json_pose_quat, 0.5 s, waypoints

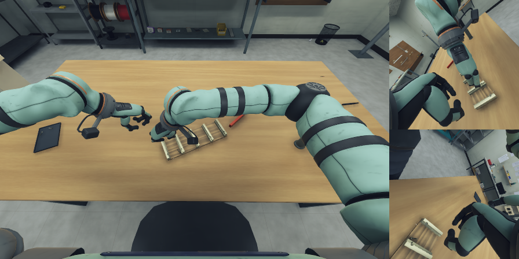R 386 102 158, 28 -9 -96, -20 97 -15, 4, tips 14 27 90, 15 51 92, 5 36 62. L 401 179 211, -2 -1 -100, -58 81 0, 4, tips 14 -27 91, 15 -51 92, 5 -36 62. Base. Head 0 48. Camera 145 2 579, 55 0 -83, 0 -100 0
{"right": {"position": [0.386, 0.102, 0.158], "rotation": [0.134, -0.112, 0.983, -0.063], "gripper": 0.004, "thumb": [0.014, 0.027, 0.090], "index": [0.015, 0.051, 0.092], "middle": [0.005, 0.036, 0.062]}, "left": {"position": [0.401, 0.179, 0.211], "rotation": [0.013, 0.307, -0.952, 0.003], "gripper": 0.004, "thumb": [0.014, -0.027, 0.091], "index": [0.015, -0.051, 0.092], "middle": [0.005, -0.036, 0.062]}, "base": [0.000, 0.000, 0.000], "head": [0.001, 0.838]}

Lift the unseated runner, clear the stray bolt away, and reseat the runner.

{"right": {"position": [0.477, 0.055, 0.109], "rotation": [-0.001, -0.213, 0.977, -0.001], "middle": [0.005, 0.036, 0.063]}, "left": {"position": [0.421, 0.251, 0.251], "rotation": [0.002, 0.458, -0.889, 0.003], "index": [0.014, -0.052, 0.092], "middle": [0.005, -0.036, 0.063]}}
